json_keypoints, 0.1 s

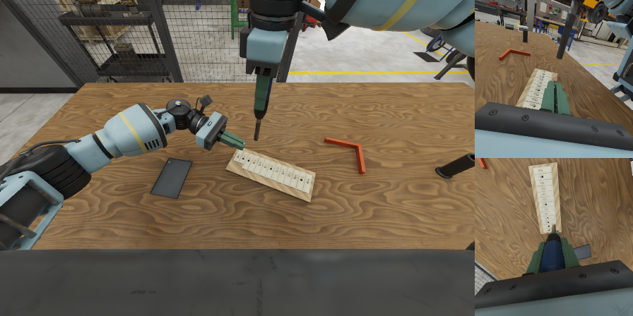R 488 -51 1064, 0 0 -100, -96 29 0, 28. L 504 -11 895, -39 -89 -22, -92 40 1, 3. Base. Head 0 55. Camera 200 0 1260, 57 0 -82, 0 -100 0
{"right": {"points": [487.7, -50.8, 1184.4, 511.4, -57.7, 1064.5, 465.1, -43.7, 1064.3]}, "left": {"points": [551.4, 96.3, 921.3, 494.0, -6.4, 895.2, 514.7, -15.4, 894.9]}, "base": [0.0, 0.0, 0.000], "head": [-0.001, 0.959]}

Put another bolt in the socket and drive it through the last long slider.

{"right": {"points": [487.7, -51.9, 1171.4, 497.8, -54.6, 1051.4, 478.7, -48.8, 1051.3]}, "left": {"points": [568.2, 70.0, 893.7, 492.5, -22.8, 879.0, 513.5, -36.6, 878.9]}, "base": [-0.1, 0.1, 0.000]}
